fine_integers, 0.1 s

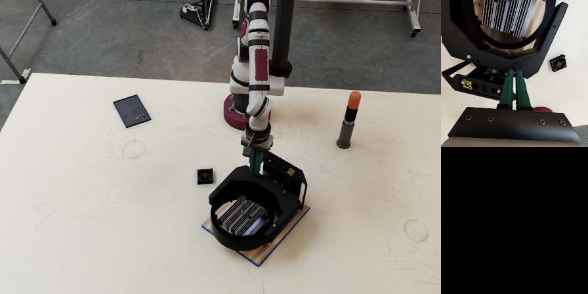R 372 39 138, 0 0 -100, -37 -93 0, 5. Camera 1338 30 1267, -68 -6 -73, -9 100 0
37211,3917,13818,30829,-5955,37,456

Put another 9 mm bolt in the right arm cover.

37222,3819,13618,30825,-5957,44,7
